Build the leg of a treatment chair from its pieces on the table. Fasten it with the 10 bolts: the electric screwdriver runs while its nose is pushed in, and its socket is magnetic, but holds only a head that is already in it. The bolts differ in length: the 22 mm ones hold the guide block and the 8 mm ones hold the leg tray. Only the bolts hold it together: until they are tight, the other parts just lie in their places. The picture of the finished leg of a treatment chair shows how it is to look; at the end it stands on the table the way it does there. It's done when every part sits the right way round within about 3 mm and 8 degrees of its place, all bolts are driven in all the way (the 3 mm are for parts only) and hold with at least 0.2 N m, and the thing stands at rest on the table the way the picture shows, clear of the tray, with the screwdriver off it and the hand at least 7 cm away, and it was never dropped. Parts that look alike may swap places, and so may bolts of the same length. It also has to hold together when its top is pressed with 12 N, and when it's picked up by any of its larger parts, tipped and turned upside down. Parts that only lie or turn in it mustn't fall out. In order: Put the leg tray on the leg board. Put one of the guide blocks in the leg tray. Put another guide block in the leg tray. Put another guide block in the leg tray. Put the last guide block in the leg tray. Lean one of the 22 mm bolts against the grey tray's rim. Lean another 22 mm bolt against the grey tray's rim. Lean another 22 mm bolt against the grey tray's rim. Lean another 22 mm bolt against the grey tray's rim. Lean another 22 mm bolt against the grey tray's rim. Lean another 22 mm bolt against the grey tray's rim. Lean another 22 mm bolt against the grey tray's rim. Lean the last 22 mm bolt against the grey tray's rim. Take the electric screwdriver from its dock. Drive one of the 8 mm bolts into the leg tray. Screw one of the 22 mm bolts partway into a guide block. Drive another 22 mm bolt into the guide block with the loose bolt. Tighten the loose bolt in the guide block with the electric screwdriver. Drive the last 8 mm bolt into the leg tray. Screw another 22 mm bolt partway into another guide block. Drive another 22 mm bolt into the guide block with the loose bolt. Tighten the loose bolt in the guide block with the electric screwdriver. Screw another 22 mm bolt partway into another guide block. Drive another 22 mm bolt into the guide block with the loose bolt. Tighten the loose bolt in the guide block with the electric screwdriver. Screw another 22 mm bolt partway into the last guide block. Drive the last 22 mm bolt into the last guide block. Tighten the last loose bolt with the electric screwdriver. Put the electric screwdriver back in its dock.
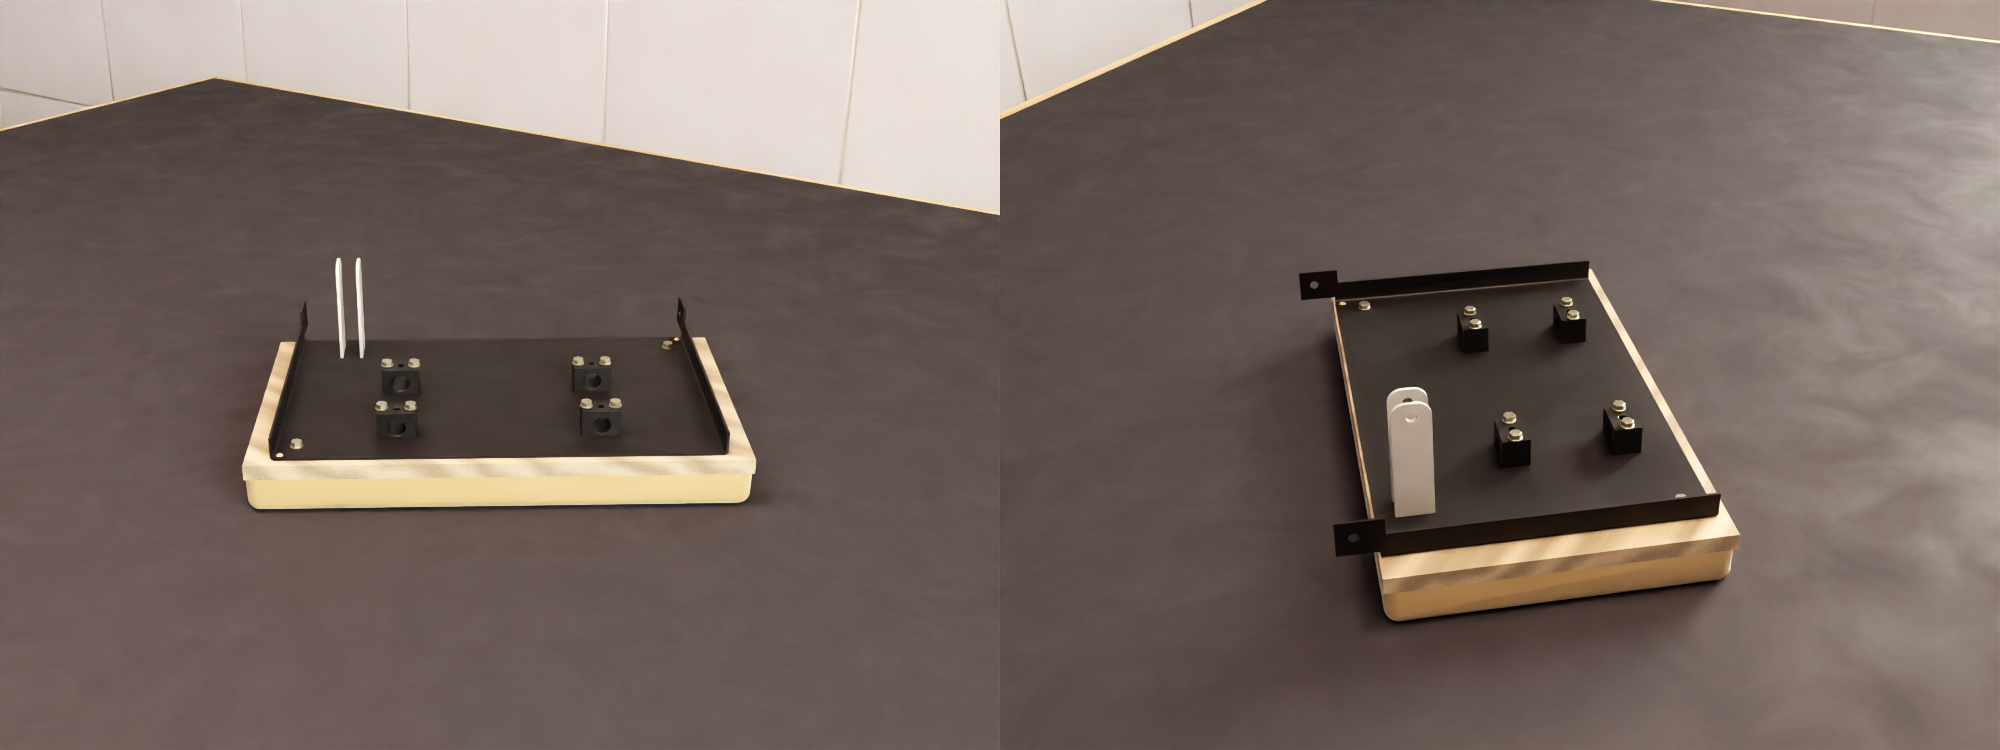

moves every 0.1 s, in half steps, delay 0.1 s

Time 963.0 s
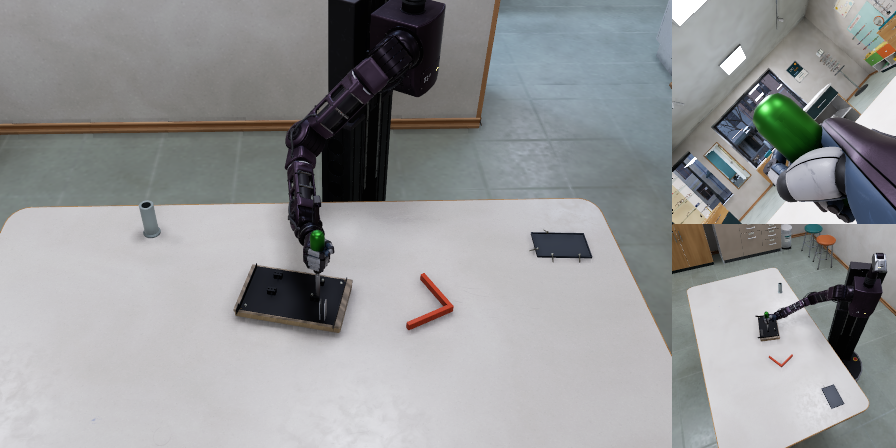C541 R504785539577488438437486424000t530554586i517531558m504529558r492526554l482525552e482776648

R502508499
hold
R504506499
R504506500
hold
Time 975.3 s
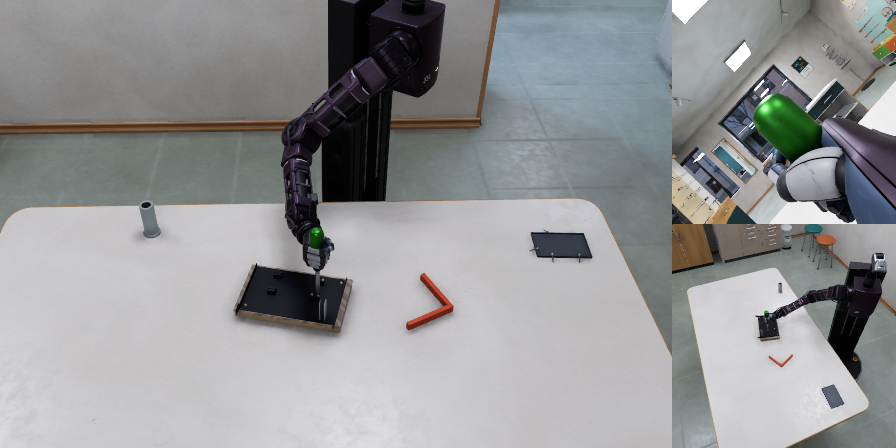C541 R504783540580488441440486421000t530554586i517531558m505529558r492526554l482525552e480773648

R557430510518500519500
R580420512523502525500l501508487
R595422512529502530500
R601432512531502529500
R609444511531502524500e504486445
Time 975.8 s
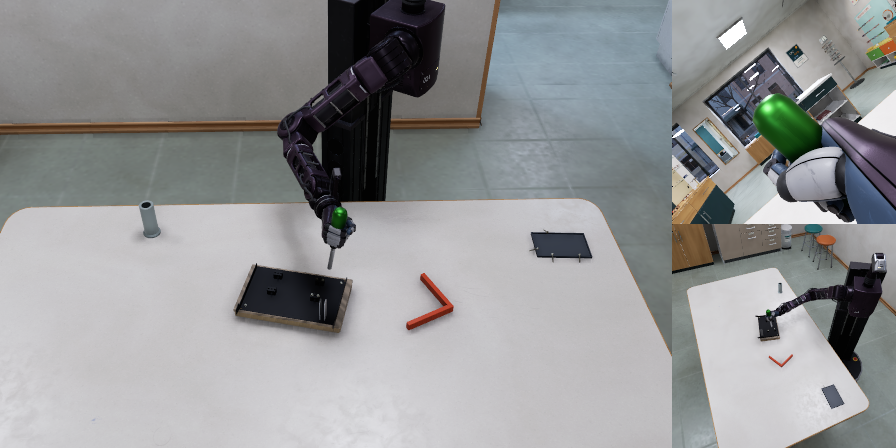C541 R517769542579509440441490420000t530554586i517531558m505529558r492526554l482525552e477770651

R614456511530504521500
R617464514528504513500l500508487e525486415
R617472519526502507500
R616484521523500498500e538488416
R615494524518498491500m500511493
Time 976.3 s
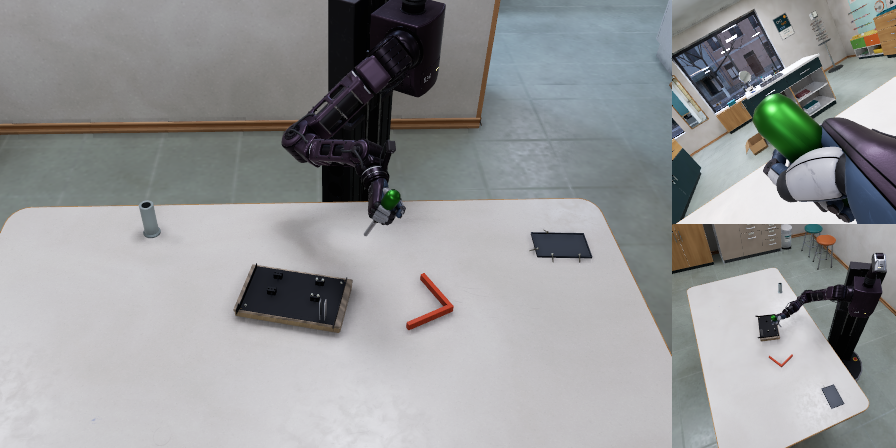C541 R544760546575533443440501420000t530554586i517531558m505529558r492526554l482525552e482768634

R614502522515496483500e550504435
R612506523515494477500
R610512524513492473500
R609518526512490470500e561528474
R608522529511490468500
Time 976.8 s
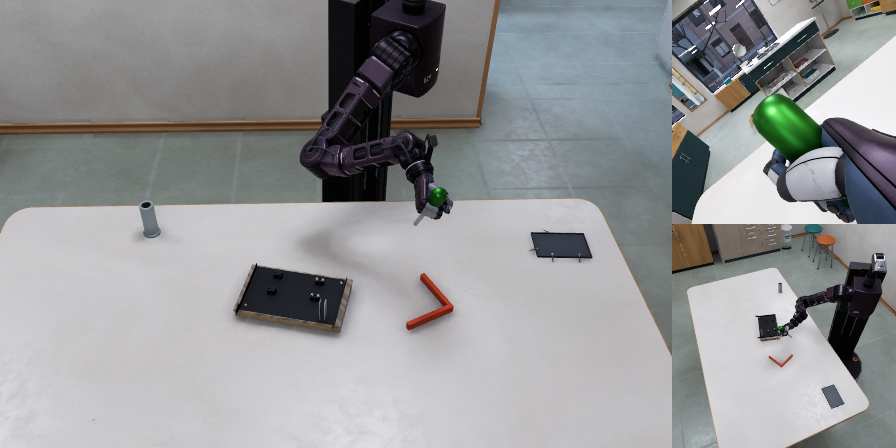C541 R571760551582528450444520420000t530554586i517531558m505529558r492526554l482525552e495770619

R609526531510488466500e569544497
R609528531510486466500
R608534529511486468500r498510492
R606538530511486472500e574546518
R607544531512486476500
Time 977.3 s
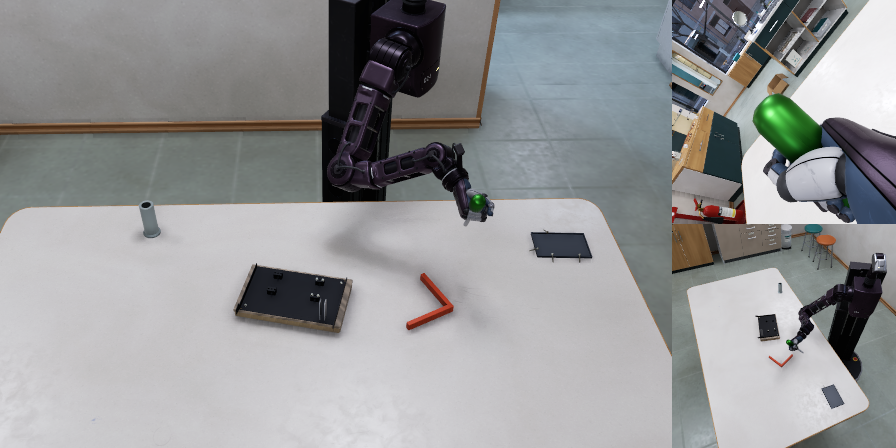C541 R598765558591507459460541418000t530554586i517531558m505529558r492526554l482525552e513781619

R606548534514484480500
R604548535516486481500
R600548536518486486500m499510492r499510492e571524522
R599550534518488491500e580522529
R599552532519488495500
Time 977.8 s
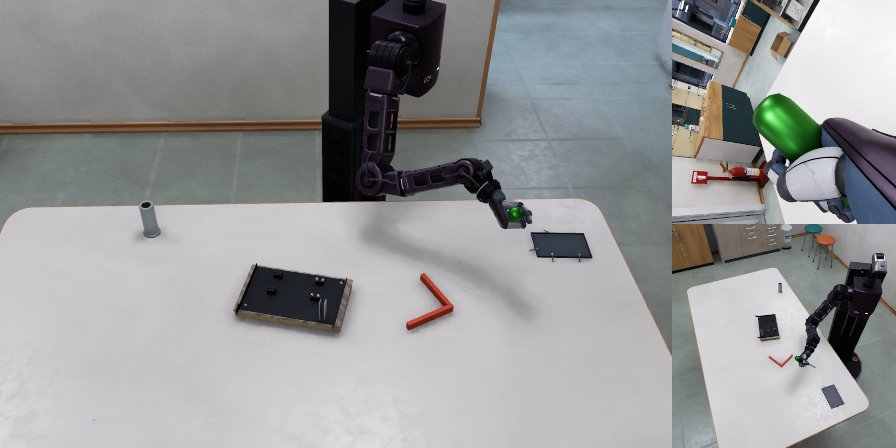C541 R624775566595495469477556420000t530554586i517531558m505529558r492526554l482525552e532790624

R597556533520488496500
R593564535522490500500
R589574536522492502500
R585580536523492504500
R578584534521492505500
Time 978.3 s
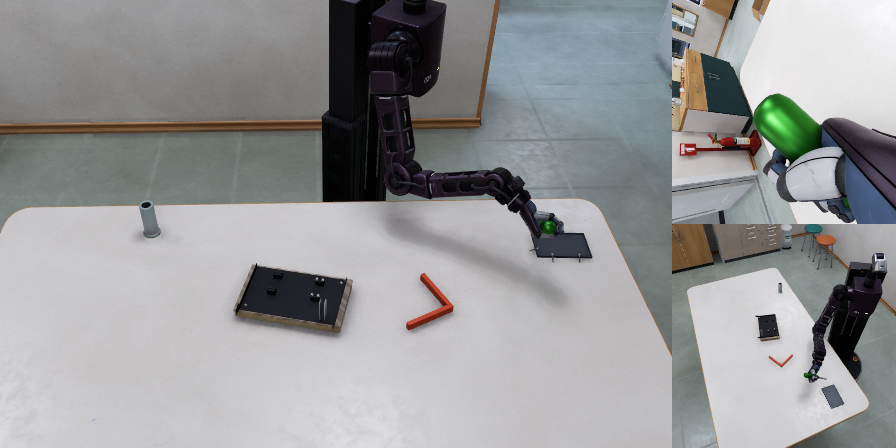C541 R647789574597496477486569429000t530554586i517531558m504529558r492526554l482525552e550792630

R572580530520492507500e555488504
R565576528517494506500
R545562528512496504500
R521548526508498503500m500511493
R505526519r499510493
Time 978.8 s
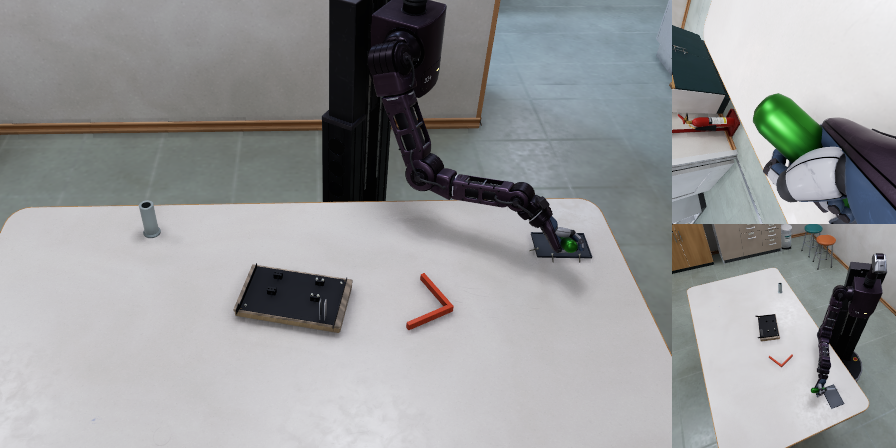C541 R664807581598502482487578439000t530554586i517530558m504529558r492526554l482525552e564790633

hold
Rl501508487
hold
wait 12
R501496502r499510492
R510496503
